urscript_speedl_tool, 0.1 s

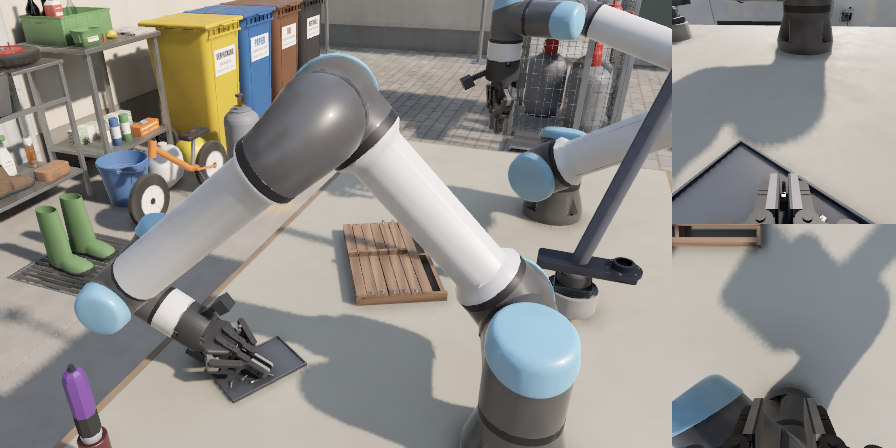R 382 431 1331, 1 100 0, -8 0 100, 30. L -147 670 752, 85 46 -25, -28 1 -96, 6. Camera 1454, -1 47 88, 100 2 0

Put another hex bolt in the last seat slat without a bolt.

speedl(in_tool([0.000, 0.000, 0.000, 0.00, 0.00, 0.00]), a=5) # right
rq_move(165) # right
speedl(in_tool([0.037, 0.001, -0.014, 0.00, 0.00, 0.00]), a=5) # left
rq_move(254) # left
